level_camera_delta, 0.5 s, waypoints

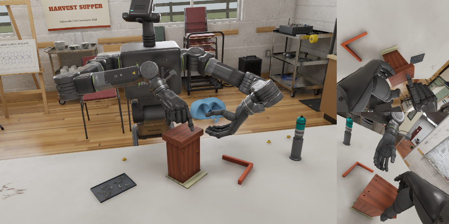R 20 432 868, 8 99 -8, 72 -11 -69, 71, tips 15 -12 123, 15 105 124, 6 43 74, -10 40 66, -21 39 60. L 123 417 847, -94 6 32, -3 -100 10, 44, tips 15 -18 124, 21 -76 125, 4 -76 125, -13 -77 122, -28 -79 109. Base. Camera 654, -2 40 92, 100 5 0

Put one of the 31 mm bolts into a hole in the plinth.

R417492487500464501494t500505501i500495501m500500500r500500500l500500500 L526509521457539495501t500500500i500500500m500500500r500500500l500500500 B500500500
